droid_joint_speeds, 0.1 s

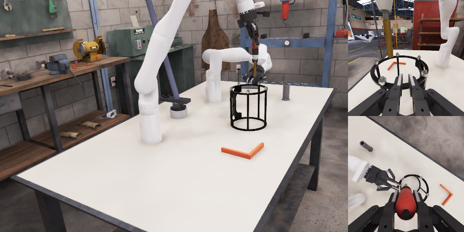R joints 27 27 -46 63 28 84 147, 417 83 411, 23 15 -96, 56 -83 0, 31. L joints -65 95 -82 131 25 20 76, 378 125 203, 8 -99 -14, -100 -8 1, 14. Camera 917 -1345 588, -54 77 -34, 83 55 -8

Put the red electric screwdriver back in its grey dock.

[0.09, 0.11, -0.04, -0.20, 0.00, 0.09, 0.14, 0.98, 0.00, 0.00, 0.00, 0.00, 0.00, 0.00, 0.00, 0.83]
